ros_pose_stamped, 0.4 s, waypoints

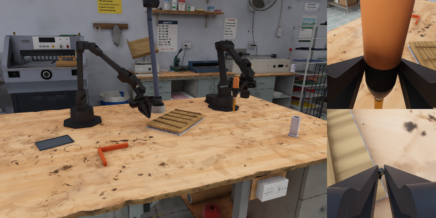R 274 -141 829, 60 18 -78, 29 -96 1, 6. L 368 324 957, 47 -82 -31, -87 -50 -1, 30. Camera 1417 -471 1230, -90 33 -29, 34 94 1
right_pose: {position: {x: 0.2737, y: -0.1409, z: 0.8291}, orientation: {x: -0.932, y: -0.142, z: -0.331, w: 0.047}}
right_gripper: {position: 0.0057}
left_pose: {position: {x: 0.3680, y: 0.3243, z: 0.9567}, orientation: {x: 0.698, y: -0.409, z: 0.510, w: 0.291}}
left_gripper: {position: 0.0299}

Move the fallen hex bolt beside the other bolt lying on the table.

right_pose: {position: {x: 0.2952, y: -0.1699, z: 0.8191}, orientation: {x: -0.975, y: 0.037, z: -0.220, w: 0.018}}
right_gripper: {position: 0.0000}
left_pose: {position: {x: 0.3681, y: 0.3242, z: 0.9565}, orientation: {x: 0.698, y: -0.413, z: 0.505, w: 0.296}}
left_gripper: {position: 0.0201}
